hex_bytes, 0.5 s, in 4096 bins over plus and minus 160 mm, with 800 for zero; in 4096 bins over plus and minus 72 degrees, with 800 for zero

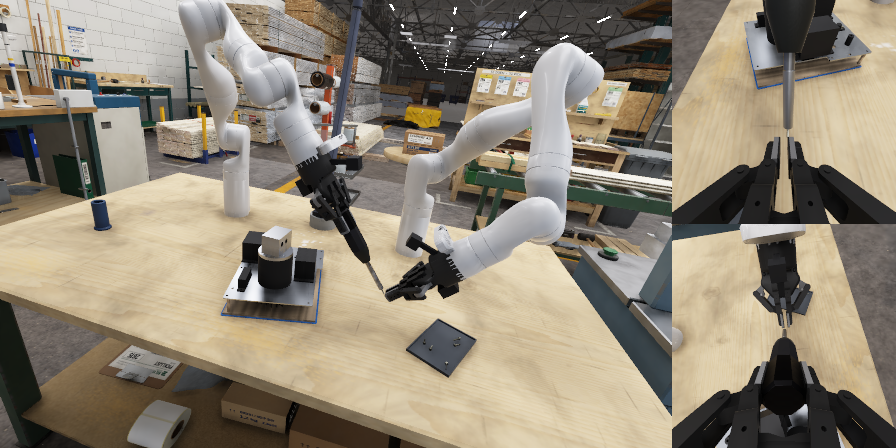R 45 266 657, 56 82 -15, -36 8 -93, 34. L 177 407 615, -69 70 20, 28 0 96, 8. Camera 501, 4 39 92, 99 -10 0

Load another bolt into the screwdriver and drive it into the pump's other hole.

7BA8534E27DA6C97FEB7C6957C362181A6CE708E4F
